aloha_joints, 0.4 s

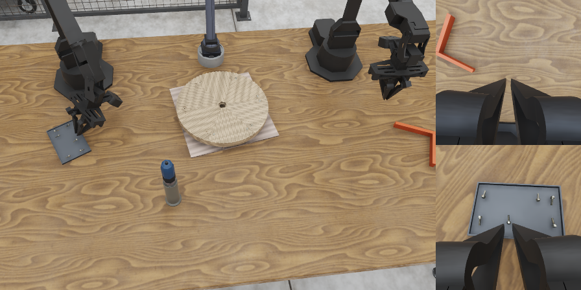R joints 27 -5 144 -45 48 -64, 326 -454 796, 29 -44 -85, -83 -56 0, 10. L joints 0 -7 103 0 78 0, 400 469 957, 10 0 -100, -1 -100 -1, 6. Camera 1031 -111 1744, -54 8 -84, 11 99 2
[0.007, -0.122, 1.805, -0.006, 1.363, -0.003, 0.09, 0.475, -0.094, 2.505, -0.793, 0.837, -1.112, 0.15]

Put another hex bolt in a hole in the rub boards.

[0.007, -0.122, 1.805, -0.006, 1.363, -0.003, 0.10, 0.427, -0.051, 2.510, -0.849, 0.789, -1.097, 0.15]
